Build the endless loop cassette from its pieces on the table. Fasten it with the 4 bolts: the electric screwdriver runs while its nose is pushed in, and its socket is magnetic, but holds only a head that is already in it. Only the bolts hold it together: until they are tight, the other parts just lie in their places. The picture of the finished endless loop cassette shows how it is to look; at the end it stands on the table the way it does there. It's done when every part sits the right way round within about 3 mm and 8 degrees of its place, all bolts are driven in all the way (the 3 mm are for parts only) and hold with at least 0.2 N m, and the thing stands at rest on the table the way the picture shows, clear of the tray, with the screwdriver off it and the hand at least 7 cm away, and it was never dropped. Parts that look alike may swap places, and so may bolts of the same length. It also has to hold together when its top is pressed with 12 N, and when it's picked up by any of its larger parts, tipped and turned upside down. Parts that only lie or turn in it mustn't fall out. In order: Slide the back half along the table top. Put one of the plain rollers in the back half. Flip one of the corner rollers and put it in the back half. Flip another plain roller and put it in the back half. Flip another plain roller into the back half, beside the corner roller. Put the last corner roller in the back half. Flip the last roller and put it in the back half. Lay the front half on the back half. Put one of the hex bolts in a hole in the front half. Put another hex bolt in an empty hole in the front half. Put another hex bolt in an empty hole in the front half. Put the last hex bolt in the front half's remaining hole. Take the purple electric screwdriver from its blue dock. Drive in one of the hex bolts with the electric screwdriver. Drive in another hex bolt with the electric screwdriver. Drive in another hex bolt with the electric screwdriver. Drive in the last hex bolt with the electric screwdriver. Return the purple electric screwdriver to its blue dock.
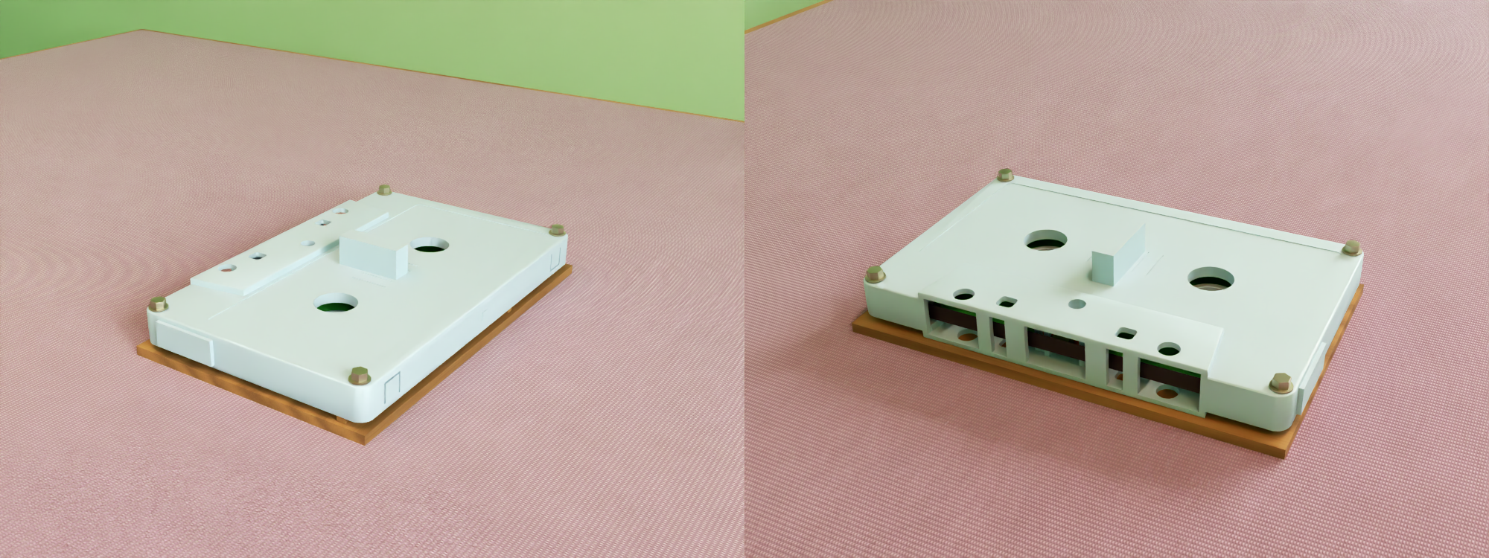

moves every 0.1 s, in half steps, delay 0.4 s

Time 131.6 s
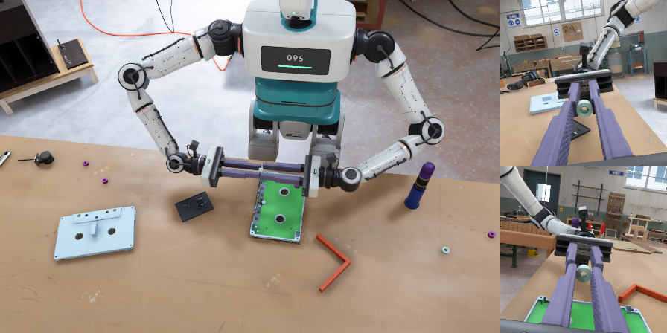C553 R494764445599500484484500401020e396717508 L494763446401500516516500599029e625754473

hold
hold
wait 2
L500500500
hold
hold
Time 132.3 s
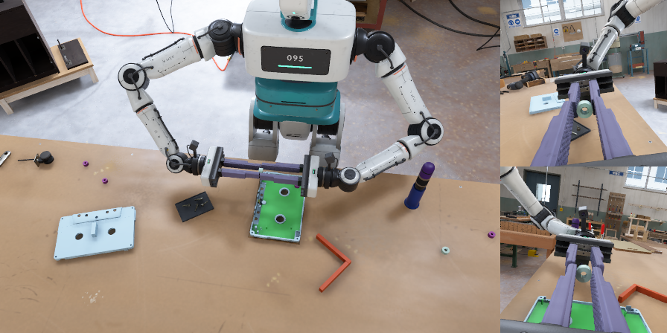C553 R494764445599500483483500401020e396717508 L494763446401500516516500599021e625754473

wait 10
R500500500500500500515
R500500500500500500511
hold
hold
R493500500 L503500499498500499500
R472502503501500498500 L510502495496500495500
R452504505507500497500 L515506488495502490500
R443506504518500497500 L505512482491502480500
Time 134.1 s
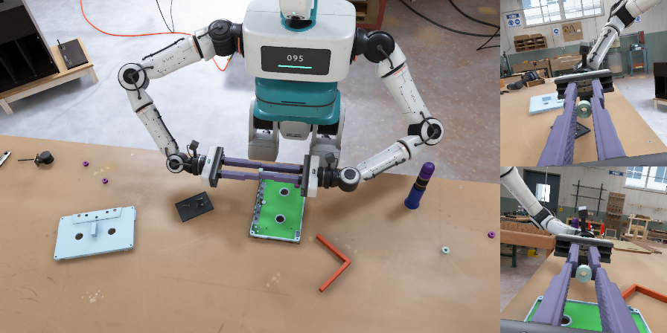C553 R494764445599500484484500401035e396717508 L494763446401500516516500599020e625754473

R444506502528498497500 L495518475487502473500
R448506500535500494500e497488501 L488516474484502469500
R455508500538500493500 L487518473484502469500
R459508497537500495500 L487518473486502467500
R461508499537500495500 L487518473486504467500
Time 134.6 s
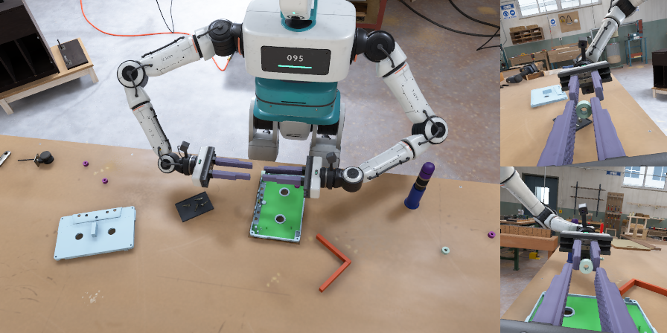C553 R483765446599500484484510402031e394716511 L496765443402511516517504599020e626747467

R461508499537500495500 L487518473486504467500
R459506497536500492500 L487520473486504467500
R459506497536500492500 L489520472484506466500
R459508497537500495500 L491518470486506467500
R462506497534500495500 L491516473486506467500
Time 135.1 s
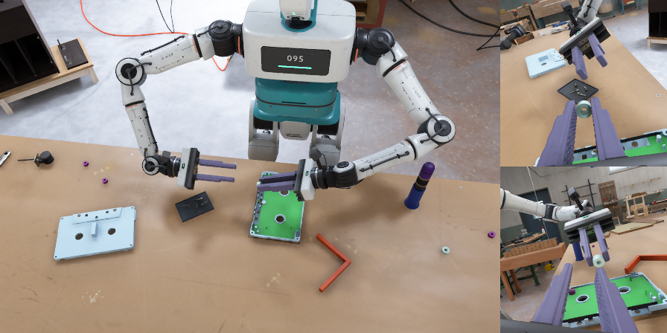C553 R471768446599500484485544411031e394714511 L492770436410542515522512597020e620730452

R467506500527500496500 L491514473486506467500e441444469
R476506501519500496500 L492514471487506468500
R486502500514500497500 L492514471487508468500
R494500498 L492516471488510466500
L491514473488508466500
